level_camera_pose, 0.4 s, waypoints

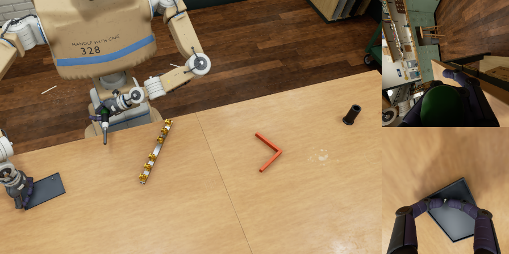R -589 1129 495, 0 100 0, 6 0 100, 8, tips 0 -13 130, 0 12 131. L -406 1061 820, -89 42 -14, 42 91 5, 0, tips 0 2 139, 0 18 63. Base. Camera 1131, 1 81 59, 100 -1 0
R353782374500600500506500600008t500500500i500500500 L398765455411542486542591505000t500500500i500500500 B500500500

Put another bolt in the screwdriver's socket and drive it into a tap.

R353783374500600500506500600000t500505497i500493496 L398765455411543486543590505000t500494499i497471458
